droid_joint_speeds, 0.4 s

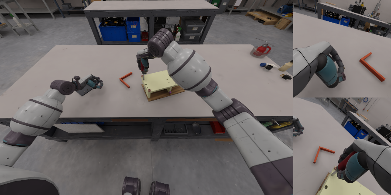R joints 82 19 -52 107 38 -84 30, 735 104 192, 6 5 -100, 83 55 7, 23, tips 20 34 153, 34 78 155, 9 78 154. L joints 22 49 5 107 60 -46 49, 688 422 41, 28 -65 -71, -90 -43 4, 0, tips 24 -50 133, 28 -65 135, 9 -54 83. Torso joints 418. Base. Head 8 54. Camera 214 10 600, 58 8 -81, 14 -99 0

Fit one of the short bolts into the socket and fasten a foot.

[0.02, -0.01, 0.01, 0.01, 0.01, -0.03, 0.01, 0.93, 0.000, 0.000, 0.000, 0.000, 0.000, 0.000, 0.000, 0.000, 0.000, 0.00, 0.00, 0.00, 0.00, 0.00, 0.00, 0.00, 1.00, 0.000, 0.000, 0.000, 0.000, 0.000, 0.000, 0.000, 0.000, 0.000, 0.000, 0.000, 0.000, 0.000, 0.00, 0.00]
